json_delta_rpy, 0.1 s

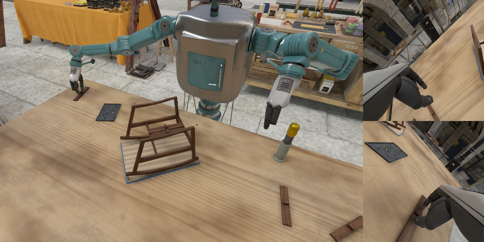R 414 -680 25, 0 0 -100, 95 33 0, 11, tips 15 28 125, 15 65 125, 6 44 74. L 539 351 287, 0 0 -100, -100 0 0, 12, tips 15 -28 125, 15 -65 126, 7 -44 74. Base. Camera 1070 326 678, -68 -34 -65, -45 89 1

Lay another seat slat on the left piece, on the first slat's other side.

{"right": {"position": {"x": 0.0, "y": 0.0, "z": -1.9}}, "left": {"grip": 0.13}}
